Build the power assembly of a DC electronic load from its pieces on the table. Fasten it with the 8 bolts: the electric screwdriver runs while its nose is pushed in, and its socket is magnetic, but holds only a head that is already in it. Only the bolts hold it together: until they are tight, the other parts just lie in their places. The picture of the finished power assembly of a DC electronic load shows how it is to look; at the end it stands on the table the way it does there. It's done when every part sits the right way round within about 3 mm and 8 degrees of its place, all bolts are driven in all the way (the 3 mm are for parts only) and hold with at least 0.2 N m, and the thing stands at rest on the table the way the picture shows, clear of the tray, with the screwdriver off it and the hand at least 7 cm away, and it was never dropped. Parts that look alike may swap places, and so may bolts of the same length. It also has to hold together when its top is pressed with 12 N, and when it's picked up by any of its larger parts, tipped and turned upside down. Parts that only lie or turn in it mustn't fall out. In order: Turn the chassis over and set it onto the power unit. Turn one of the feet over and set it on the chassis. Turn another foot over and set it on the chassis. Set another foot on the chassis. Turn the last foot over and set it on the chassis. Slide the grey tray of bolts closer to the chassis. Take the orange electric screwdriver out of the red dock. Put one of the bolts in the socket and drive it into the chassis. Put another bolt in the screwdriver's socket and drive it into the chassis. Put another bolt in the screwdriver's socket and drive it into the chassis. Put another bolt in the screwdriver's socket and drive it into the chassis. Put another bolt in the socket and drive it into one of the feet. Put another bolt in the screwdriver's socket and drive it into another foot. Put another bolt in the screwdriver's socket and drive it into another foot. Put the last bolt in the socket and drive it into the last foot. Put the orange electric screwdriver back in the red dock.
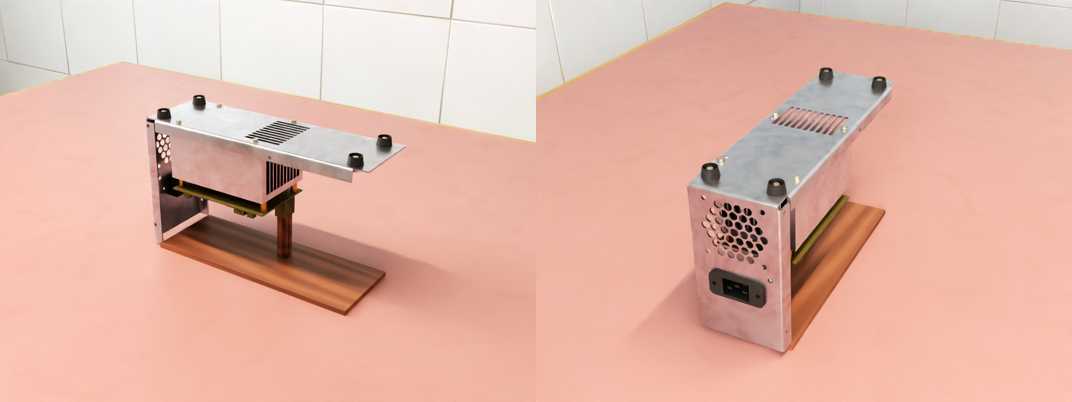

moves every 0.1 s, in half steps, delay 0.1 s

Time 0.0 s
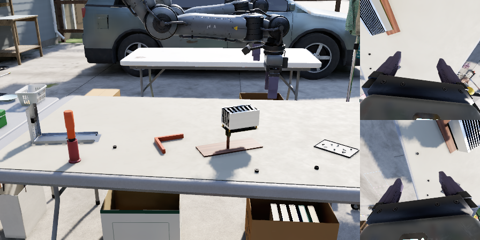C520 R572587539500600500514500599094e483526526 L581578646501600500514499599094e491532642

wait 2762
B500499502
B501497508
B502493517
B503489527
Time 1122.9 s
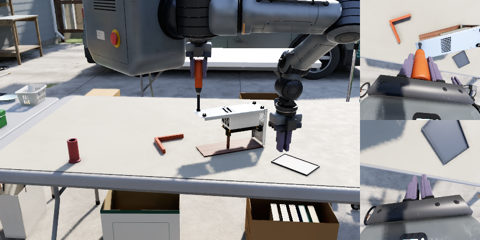C520 R582633525500600500597500523012e594521466 L515585588500600499599500488035e473485641

hold
hold
hold
hold
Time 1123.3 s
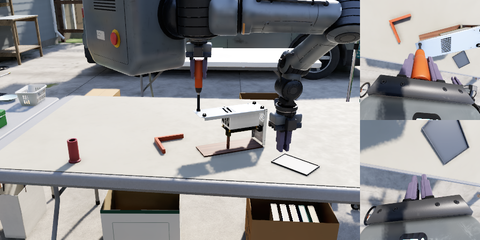C520 R582633525500600500597500523012e594521466 L515585588500600499599500488035e473485641

L498508499
hold
hold
L500506500
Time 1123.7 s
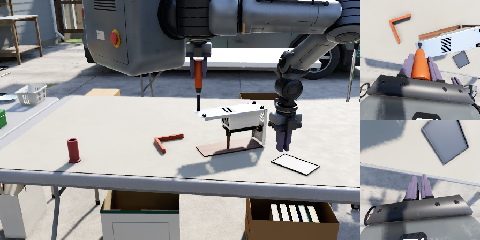C520 R582633525500600500597500523012e594521466 L515585588500600499599500489035e473486641

hold
hold
hold
L500508500
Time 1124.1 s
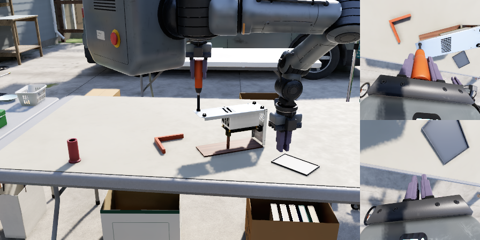C520 R582633525500600500597500523012e594521466 L515585588500600499599500488035e473486641

L498508499
hold
hold
hold
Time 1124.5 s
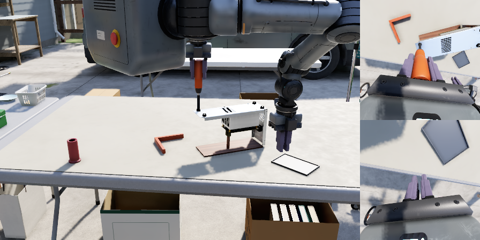C520 R582633525500600500597500523012e594521466 L515585588500600499599500489035e473486641

L500506500
hold
hold
hold
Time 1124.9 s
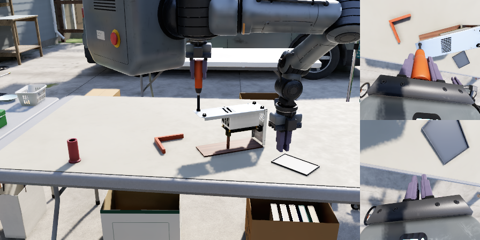C520 R582633525500600500597500523012e594521466 L515585588500600499599500489035e473486641

hold
L500508500
hold
hold
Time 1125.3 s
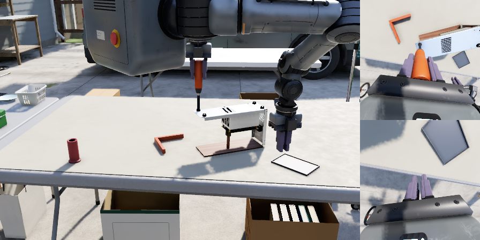C520 R582633525500600500597500523012e594521466 L515585588500600499599500488035e474486641

hold
hold
L498506499
hold
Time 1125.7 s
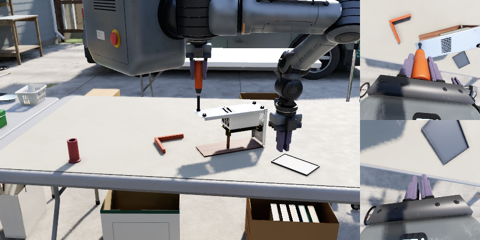C520 R582633525500600500597500523012e594521466 L515586588500600499599500489035e474486641

hold
L500508500
hold
hold
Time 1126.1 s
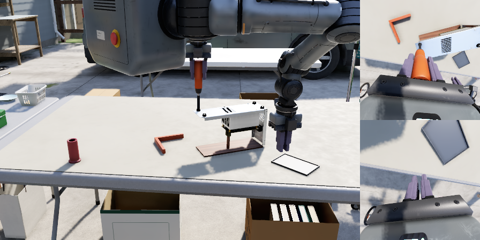C520 R582633525500600500597500523012e594521466 L515586588500600499599500489035e474486641

hold
hold
hold
hold
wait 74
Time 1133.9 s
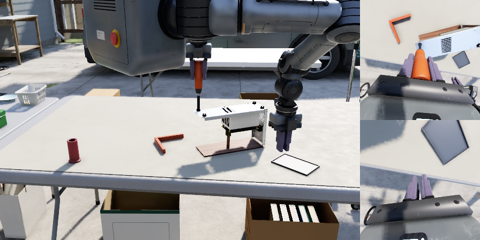C520 R582633525500600500597500523012e594521466 L515586588500600499599500488035e474486641

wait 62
L498506499
L498504499
L498500499
L500494500
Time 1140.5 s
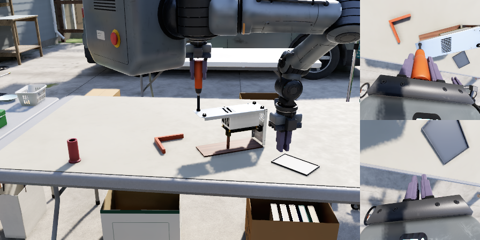C520 R582633525500600500597500523012e594521466 L515585588500600499599500488035e474486641

L499486502
L499478504500498500500
L498470508500496500500
L496470522500492500500e470480505
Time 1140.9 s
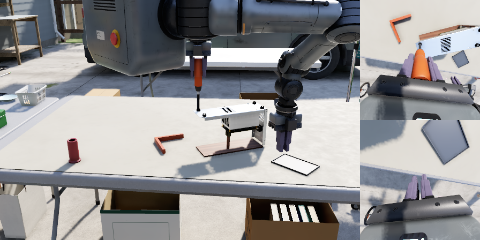C520 R582633525500600500597500523012e594521466 L515582588500600499599500489035e472484641

L494470540500486500500
L490470563500480500500
L487470581500474500500
L489472592500470500500e427500520
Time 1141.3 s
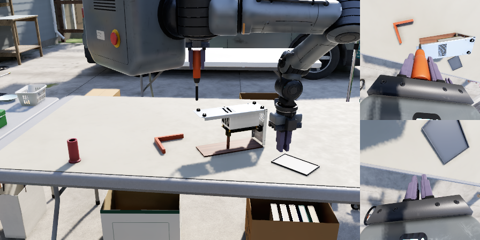C520 R582633525500600500597500523012e594521466 L513576597501600499600499499035e462482644

L490472596502470501500e430484509
L488474586502472501500e440482501
L487478573500476500500
L491484551500482500500
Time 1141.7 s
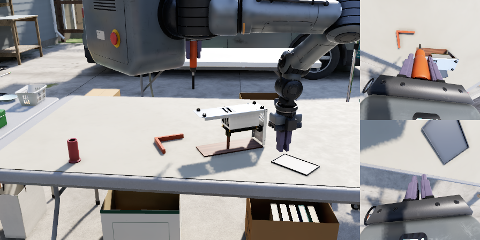C520 R582633525500600500597500523012e594521466 L511570617501600499598500522035e446480647

L495488534502488501500
L499492518502494501500
L500496506500498500500
hold
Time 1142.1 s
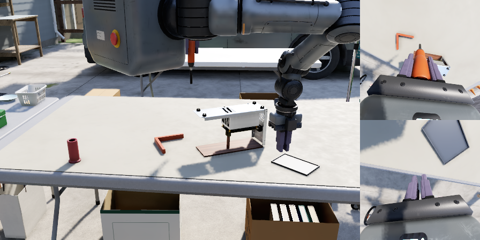C520 R582633525500600500597500523012e594521466 L509568625500600499595500532035e441481648

hold
hold
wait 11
B496496500
B490490500
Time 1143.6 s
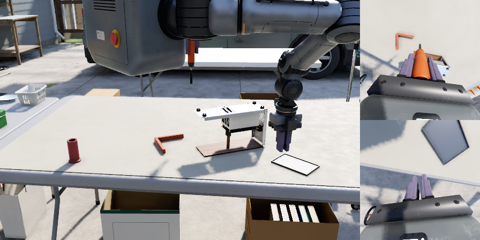C520 R582633525500600500597500523012e594521466 L509568625501600499595500532035e441481648

B482482501
B474474501
B467467501
B462462501
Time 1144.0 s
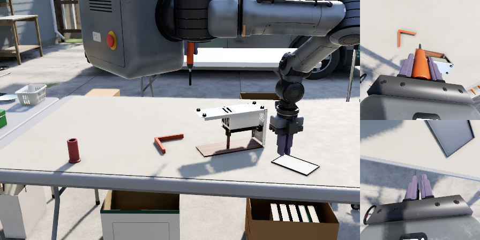C520 R581633515500600500597500523012e593521456 L507567616501600499595500532035e439481637

B459458501
B456455502
B455454502
B455454502
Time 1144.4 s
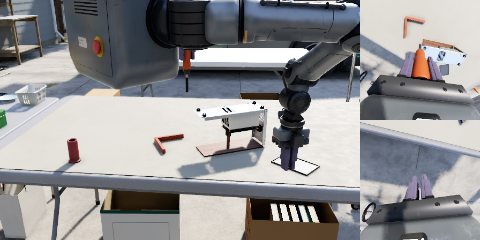C520 R577633490500600500597500524012e589521431 L503568590501600499595500532035e435481612

B457456501
B460459501
L499498502 B463463501
B468469501
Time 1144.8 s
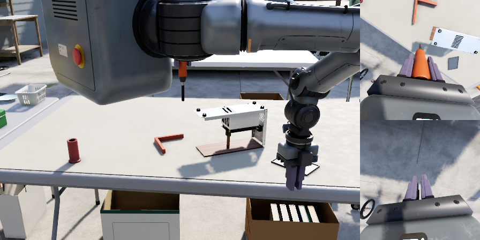C520 R573633462500600500597500524012e586521404 L499568562501600499595500533035e431481584

B475475501
B483482501
B490490500
hold
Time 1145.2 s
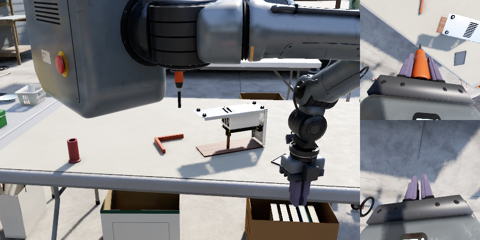C520 R571633446500600500597500524012e584521388 L496568546501600499594500533035e428481568

hold
hold
hold
hold
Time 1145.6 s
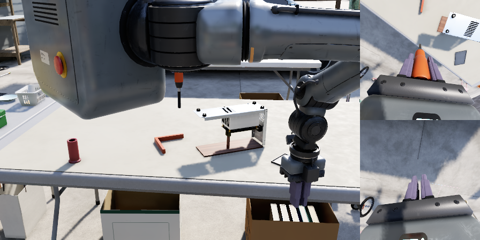C520 R571633446500600500597500524012e584521387 L496568545501600499594500533035e428481567

hold
hold
hold
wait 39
L496504501500498500500
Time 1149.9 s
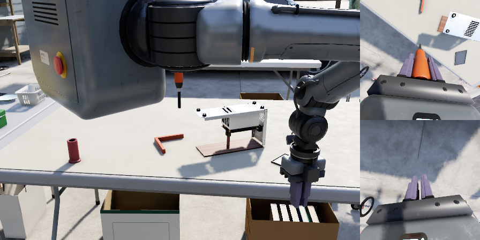C520 R571633445500600500597500524012e584521387 L496568545501600499594500533035e428481567

L489514503500496500500
L475530508500490500500
L462548513500484500500
L451562514500480500500
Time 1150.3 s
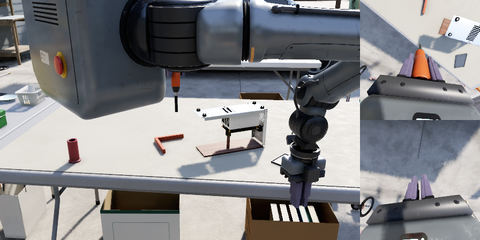C520 R571633445500600500597500524012e584521387 L492573546501600499592500538035e426484568

L445570515500478500500
L440576516500476500500e453548513
L438580515500472500500
L434576516500470500500
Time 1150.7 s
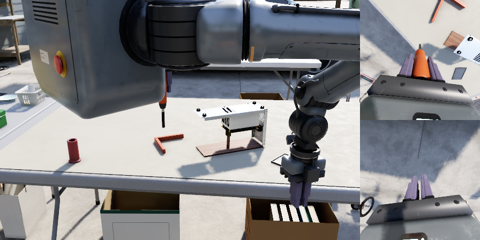C520 R571633445500600500597500524012e584521387 L480589550501600499584500554035e416494571

L429570519500468500500e426568497
L424562522500464500500e414576490
L420552523500460500500
L415542524500458500500e400558464
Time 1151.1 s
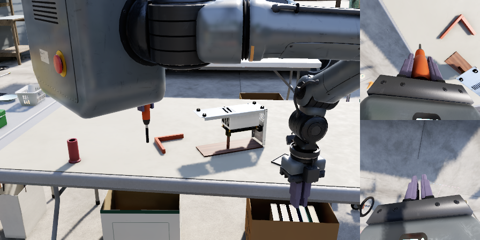C520 R571633445500600500597500524012e584521387 L464605554501600499567500574035e400509571

L412534521500458500500
L413520519500458500500
L417510516500458500500e414524443
L417500516501462502500e423506439
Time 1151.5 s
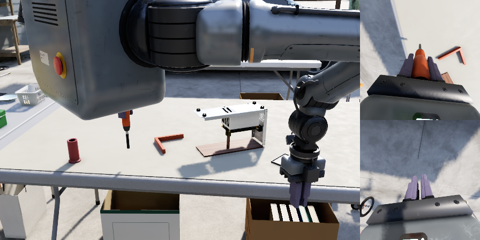C520 R570633445500600500597500524012e584521386 L445612558502600500539500592035e377521560

Re500502500 L413488517501468502500e424490433
L412478514500476500500e426478427
L407470509500484500500e431464422
L408462511500490500500e440450420
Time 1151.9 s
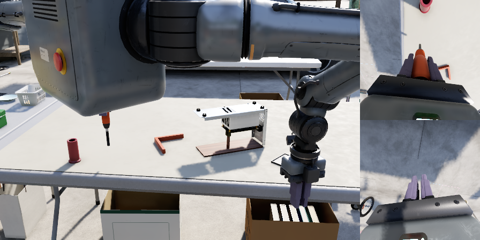C520 R571633445500600500597500524012e583521386 L425609561501600500518500598035e360520545

Re501498502 L408460513e453434420
L408462513500498500500e466424423
L408460513e478426426
L422468513
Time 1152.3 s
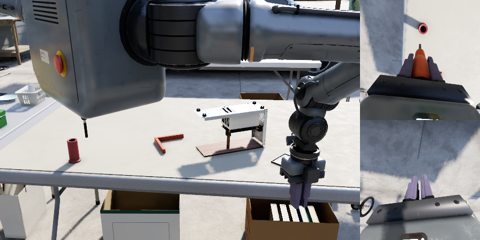C520 R570633445500600500597500524012e584522386 L404600564501600500514500599035e349506527

L441488512
L461508506
L479522503
L491524502
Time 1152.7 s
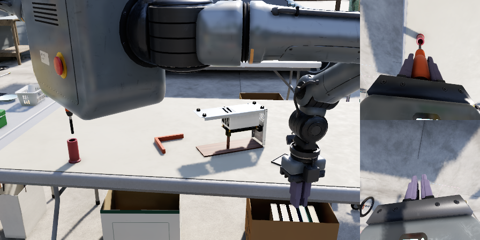C520 R571633445500600500597500524012e584522386 L393599566502600500514500599035e346499518

L498516501
L500508500
hold
hold
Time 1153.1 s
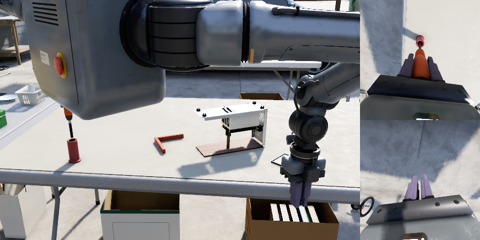C520 R571633445500600500597500524012e584522386 L392603566501600500514500599035e346500519

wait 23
L500502500
L499504502
L499512502
L499524502
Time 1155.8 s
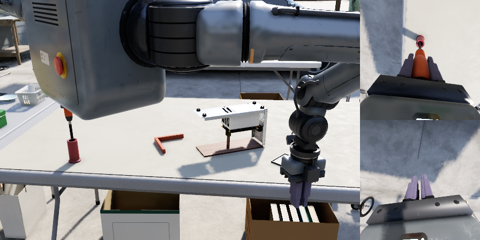C520 R571633445500600500597500524012e584522386 L392604566501600500514500599035e347500519

L497536503
L498544501501500502500
L500550500
L500552500500500500500
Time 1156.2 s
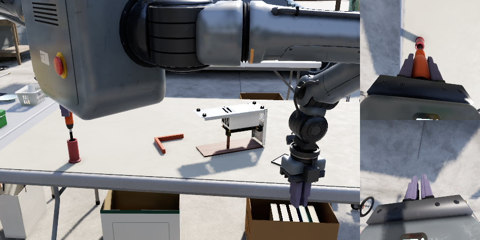C520 R571633445500600500597500524012e584522386 L392613566500600501514499599035e348502523

L500546500e506520518
Re501494504 L498536499
L500526500
L501518502
